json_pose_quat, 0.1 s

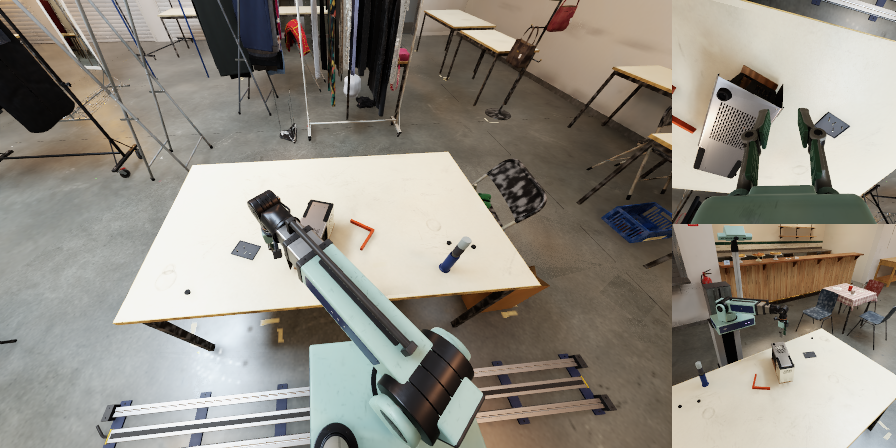R 475 320 983, 4 0 -100, -24 97 -1, 36. Base. Camera 30 163 1658, 62 -5 -78, -9 -100 0
{"arm": {"position": [0.475, 0.320, 0.983], "rotation": [0.018, -0.121, 0.993, -0.002], "gripper": 0.036}, "base": [0.000, 0.000, 0.000]}

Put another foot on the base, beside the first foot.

{"arm": {"position": [0.469, 0.384, 0.964], "rotation": [0.028, -0.211, 0.977, 0.007]}}
